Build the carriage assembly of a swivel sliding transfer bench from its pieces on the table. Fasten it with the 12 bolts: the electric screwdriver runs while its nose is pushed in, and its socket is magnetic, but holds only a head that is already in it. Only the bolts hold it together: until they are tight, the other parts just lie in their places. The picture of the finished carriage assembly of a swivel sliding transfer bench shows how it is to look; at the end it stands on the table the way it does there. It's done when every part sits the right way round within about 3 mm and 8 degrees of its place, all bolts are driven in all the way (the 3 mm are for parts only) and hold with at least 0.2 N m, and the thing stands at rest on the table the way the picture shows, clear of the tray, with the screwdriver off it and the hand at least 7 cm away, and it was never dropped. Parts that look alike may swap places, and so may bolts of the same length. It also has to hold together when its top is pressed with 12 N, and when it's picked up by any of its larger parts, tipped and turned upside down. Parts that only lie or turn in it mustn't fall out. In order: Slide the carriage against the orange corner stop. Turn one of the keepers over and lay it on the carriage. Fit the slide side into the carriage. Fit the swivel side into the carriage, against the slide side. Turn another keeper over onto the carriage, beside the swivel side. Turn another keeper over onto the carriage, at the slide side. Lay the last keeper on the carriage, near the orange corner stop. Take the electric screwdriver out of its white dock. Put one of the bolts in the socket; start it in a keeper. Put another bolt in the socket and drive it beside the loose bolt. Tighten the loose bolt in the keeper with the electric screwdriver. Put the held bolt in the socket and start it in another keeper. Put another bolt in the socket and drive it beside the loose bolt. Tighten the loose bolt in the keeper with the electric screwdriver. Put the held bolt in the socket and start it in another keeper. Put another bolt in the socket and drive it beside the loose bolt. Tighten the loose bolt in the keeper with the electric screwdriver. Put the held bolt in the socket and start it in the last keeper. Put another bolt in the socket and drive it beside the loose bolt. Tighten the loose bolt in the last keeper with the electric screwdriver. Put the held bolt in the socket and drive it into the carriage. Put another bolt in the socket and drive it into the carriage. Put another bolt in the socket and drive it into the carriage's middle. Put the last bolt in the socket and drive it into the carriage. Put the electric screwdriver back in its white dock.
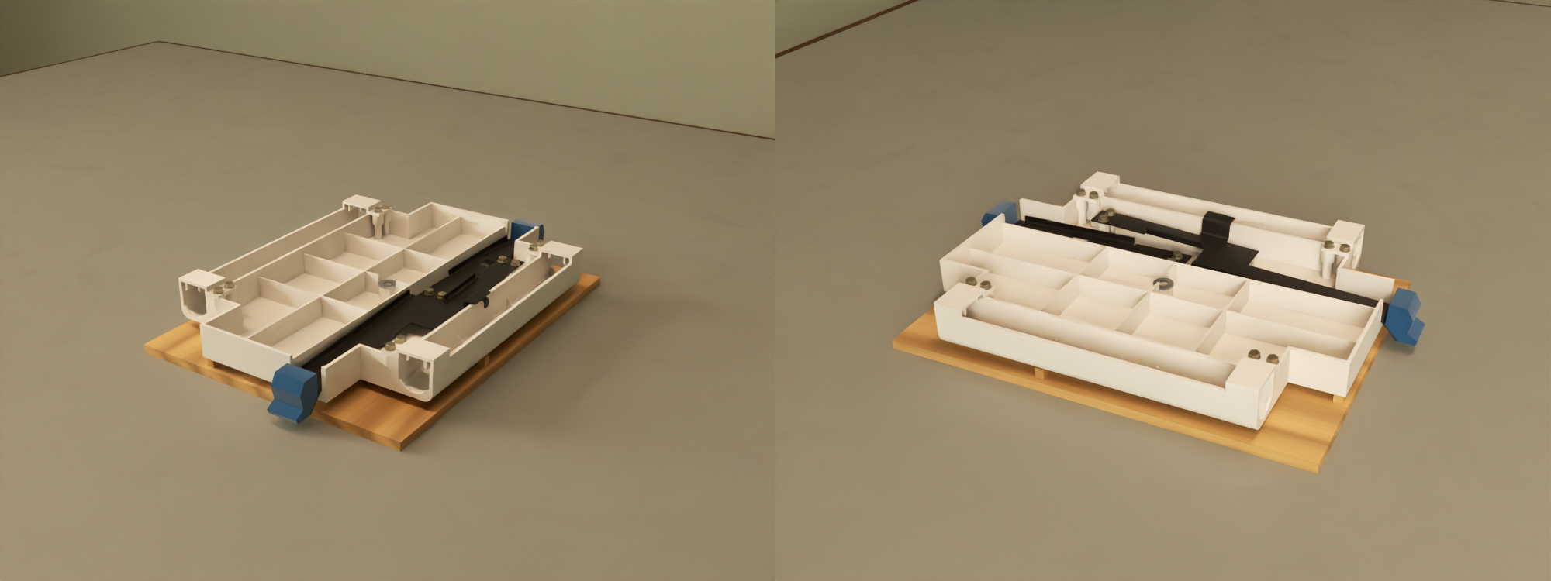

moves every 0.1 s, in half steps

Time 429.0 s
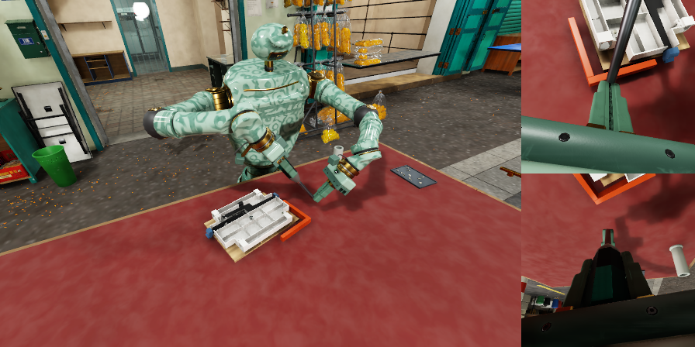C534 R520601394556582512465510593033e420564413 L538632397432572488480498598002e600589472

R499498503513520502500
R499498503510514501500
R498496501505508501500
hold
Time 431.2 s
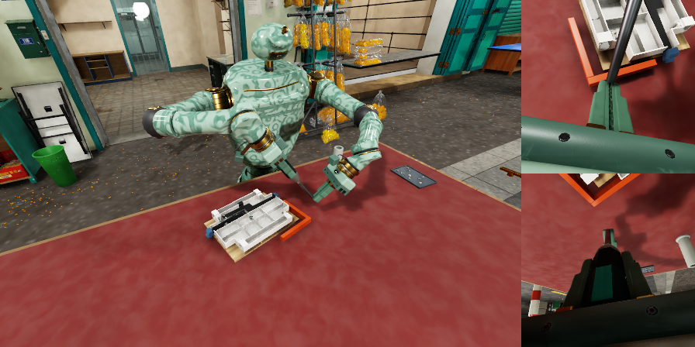C534 R519601394556582511474504596033e419564413 L538632397432572488480498598002e600589472

L501498502500500500515
L501500502500500500508
hold
R499494503 L498500501
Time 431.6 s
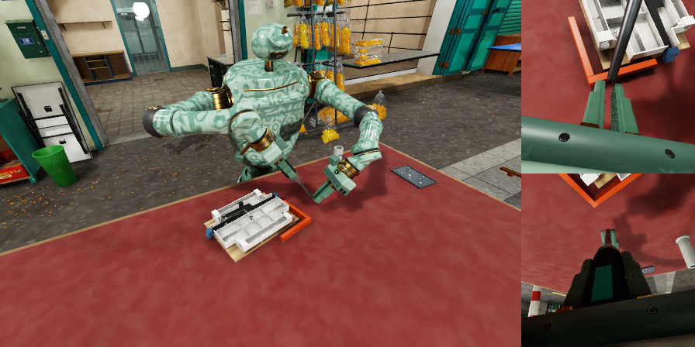C534 R519601394555582511474504596033e419564413 L538632397432572488480498598009e600589472

R499492503 L501502502
R497490502 L513506506498502497500
R494488501 L528508512496506493500
R493486500499500505500 L549512520492510491500
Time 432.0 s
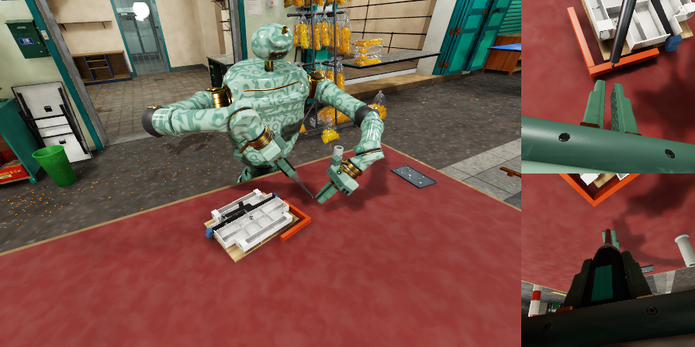C534 R518599394555583511474504596033e419563413 L543634399434574488483501599009e601590473

R493486500497500511500 L568512530490516487500
R494488501497500515500 L585512536487520482500
R495492503496500521500 L594510543486524480500
R497494502496500525500 L597506544485526478500
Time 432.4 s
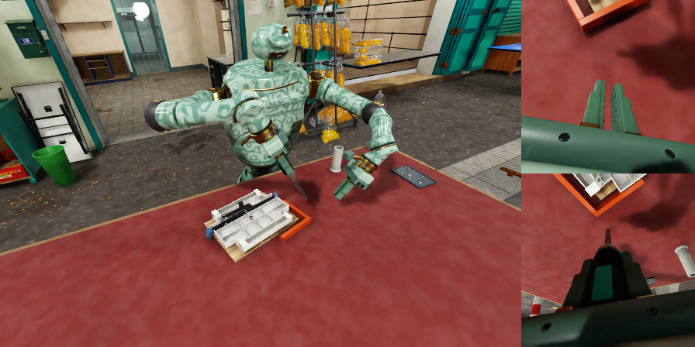C534 R517598394543590509473503596033e423558412 L562637407443582490500512599009e611589481

R497494502495500528500 L600504542487526477500
R495494503494500529500 L597504541488528479500
R495496503494500529500 L592508544491528480500e532486539
R495494503495500528500 L592508544491528480500
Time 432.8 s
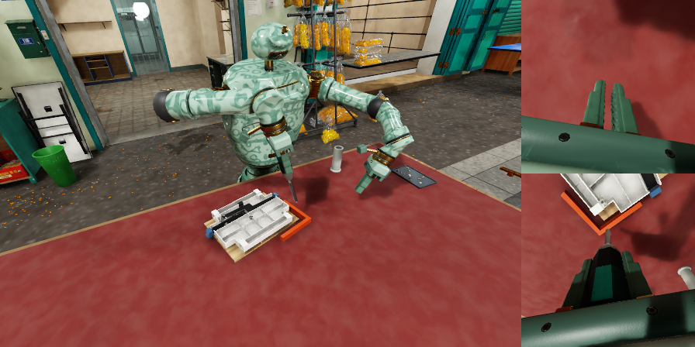C534 R516598394524597506473501596033e432551411 L581638415454588492520519596009e620587490

R497492502495500528500 L595504540490530478500
R497494502494500526500 L597506541492530479500
R497498502495500524500 L602508541494528478500
R497504502497498515500 L600510542494528478500
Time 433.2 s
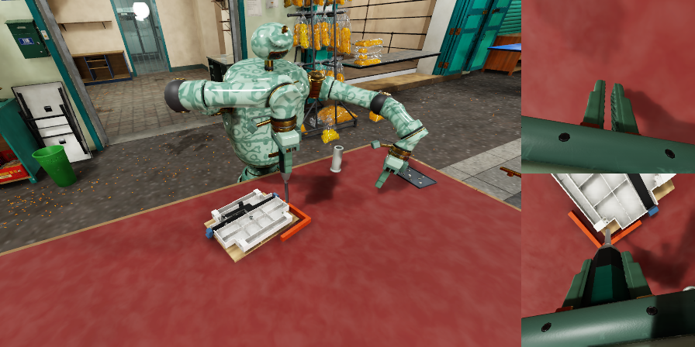C534 R515598394503600502473498596033e441545412 L606640425469595495547520586009e626585499

R499508503499500510500 L595512545495530480500
R499514503499500505500 L593512546498530480500
R499518503 L591506542498530480500
R497520502 L591502542498530480500
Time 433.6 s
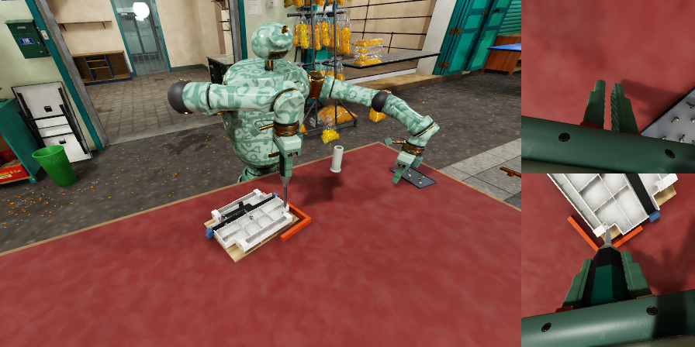C534 R515602395499600502473498596033e443546411 L627643434483598498568514572009e629585507

R498516501 L591502542500530479500
R501510502 L587502540501528481500
R501506502 L580500535500526484500
L563500529500520488500
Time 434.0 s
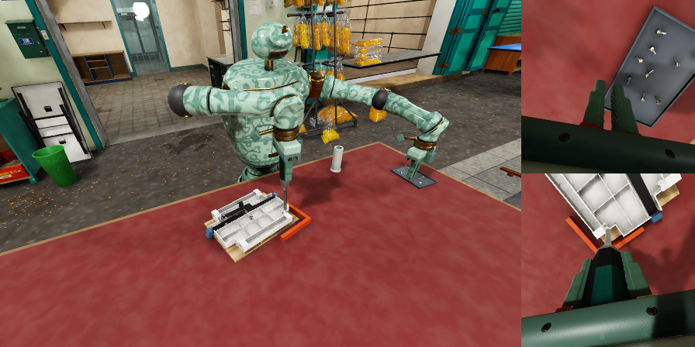C534 R515605395499600502473498596033e443547411 L646643443495600500583504556009e632585513

L540500521502512492500
L521500513501506495500
hold
hold
hold
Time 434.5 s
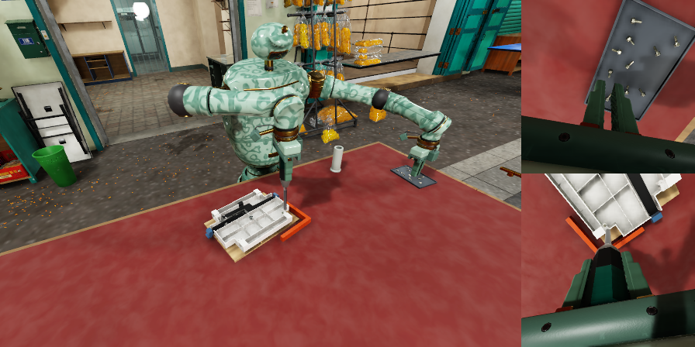C534 R515605395500600502473498596033e443548411 L650643445498600501585501553009e632585514

hold
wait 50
R498498501 L498502501500500500503
L499508503500500500503
R498498501 L501514502499498498495
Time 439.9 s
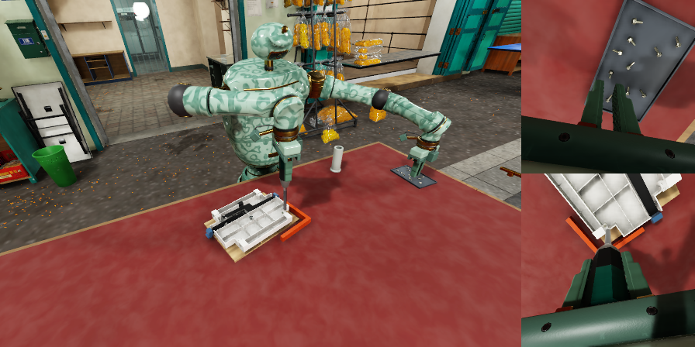C534 R515605394500600502473498596033e443548411 L650644445498600501585501553012e632585514

R499500503 L502520499
R499502503 L500522500
R498502501 L500518500
R498500501 L500512500
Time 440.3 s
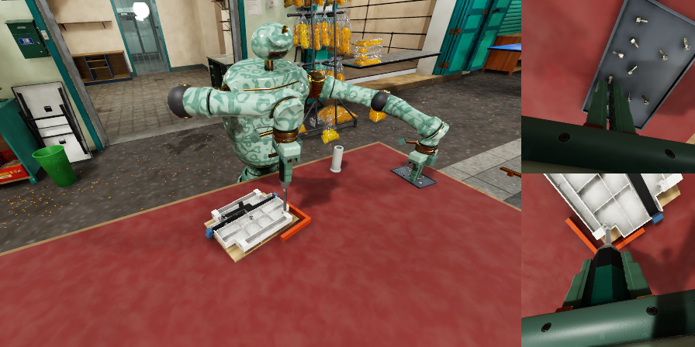C534 R515606394500600502473498596033e443548411 L650649445499600501584500554005e631587514

R498498501 L498506501
R498498501 L498504501500498500500
hold
hold
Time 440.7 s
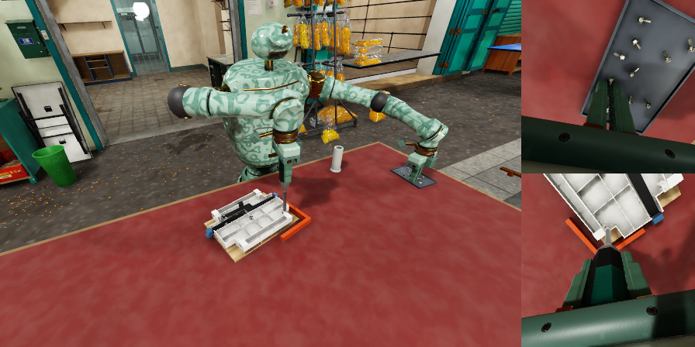C534 R515607394500600502473498596033e443548411 L650651444499600501584500554005e631588514

hold
L499498503
hold
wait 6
R501498502 L499498503
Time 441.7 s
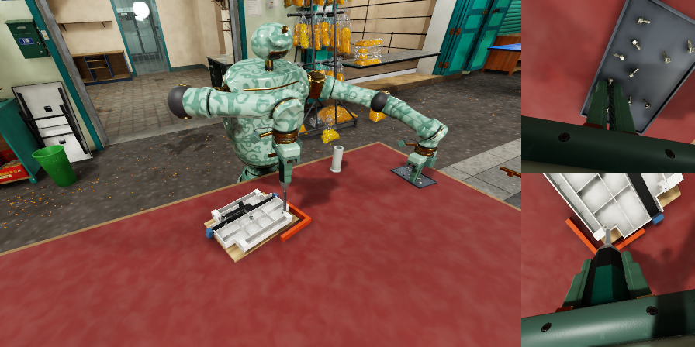C534 R515607394500600502473498596033e443548411 L650650445499600501584500554005e631588514

R501500502
R499502503 L500500504
hold
hold
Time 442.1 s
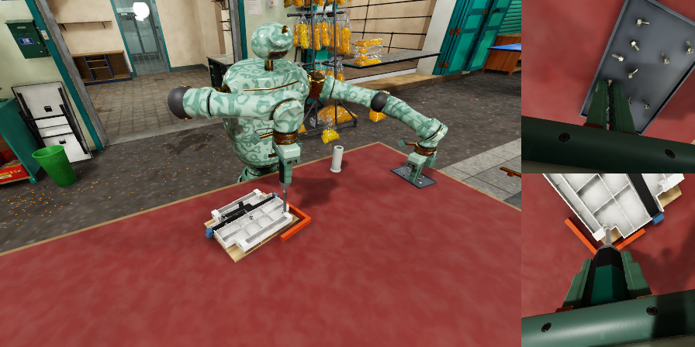C534 R515607395500600502473498596033e443549410 L650651445499600501584500554005e631588514

R499498503 L499500503500500500495
R498498501
hold
R499498498
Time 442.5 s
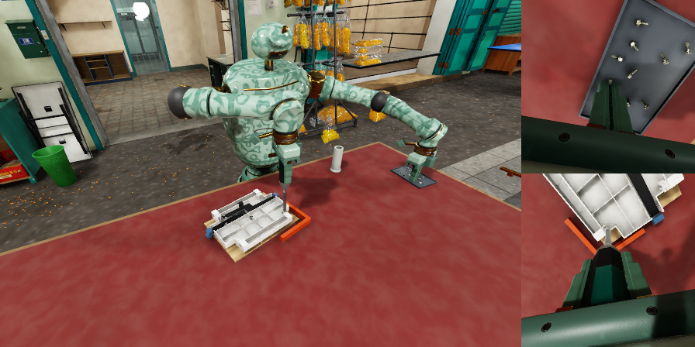C534 R515607395500600502473498596033e443549410 L650651445499600501584500554001e631588515

hold
R502498499
R503498501
R502496503
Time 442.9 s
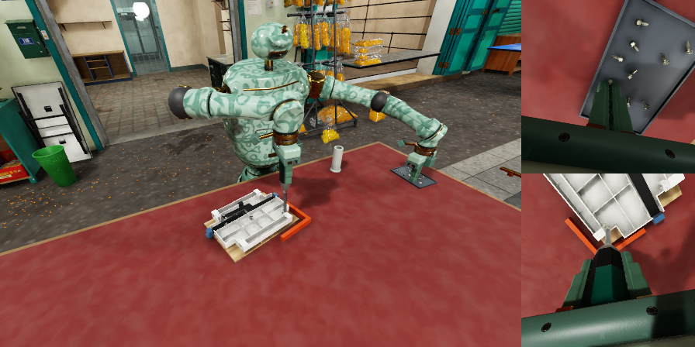C534 R515608394499600502473498596033e443549410 L650651445499600501584500554002e631588515

R501496506
hold
hold
R497496502
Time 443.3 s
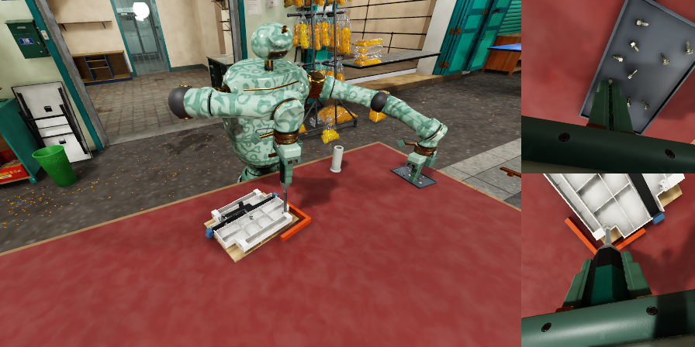C534 R515608395499600501473499596033e443549410 L650651445499600501584500554002e631588515

hold
R498496501
R497496499
hold
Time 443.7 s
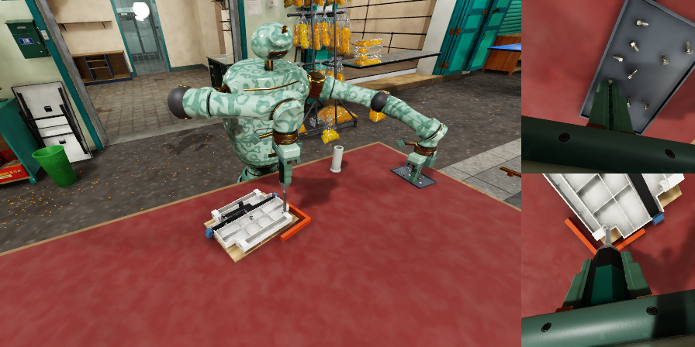C534 R515608394500600502473498596033e443549410 L650651445499600501584500554002e631588515

R501496502
R501498502
hold
hold
hold
